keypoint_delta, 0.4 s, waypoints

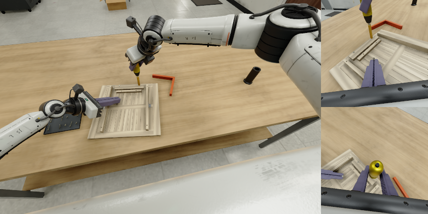R -117 396 513, -39 81 44, 74 0 67, 32. L -215 514 404, 56 57 60, 73 0 -68, 2. Base. Head -12 55. Camera 541, 0 82 58, 100 0 0

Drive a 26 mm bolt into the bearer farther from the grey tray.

R500507500526502520478502476 L500502500497502502503502496
